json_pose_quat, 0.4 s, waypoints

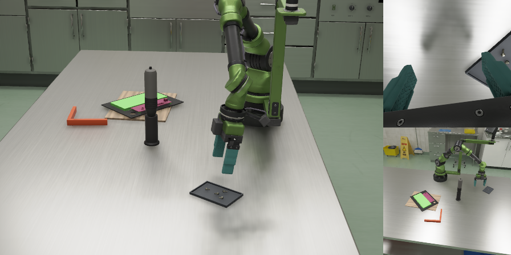R 125 451 49, 16 3 -99, -24 97 0, 94. Camera 156 1829 712, 4 -92 -38, -100 -4 1
{"arm": {"position": [0.125, 0.451, 0.049], "rotation": [0.080, -0.120, 0.990, 0.008], "gripper": 0.094}}

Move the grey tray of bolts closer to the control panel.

{"arm": {"position": [0.138, 0.525, 0.044], "rotation": [0.029, 0.127, 0.992, -0.003]}}
